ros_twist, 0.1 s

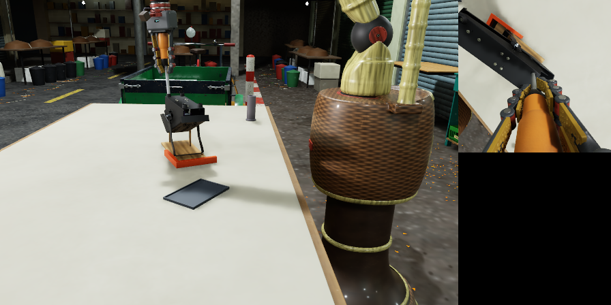R 707 11 270, -6 0 -100, 90 -42 -6, 25. Base. Camera 454 1289 400, 3 -95 -31, -100 -3 1

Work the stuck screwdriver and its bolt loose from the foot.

twist: {linear: {x: 0.000, y: 0.000, z: 0.000}, angular: {x: 0.00, y: 0.00, z: 0.00}}
gripper: {position: 0.006}
cmd_vel: {linear: {x: 0.000, y: 0.000}, angular: {z: 0.00}}
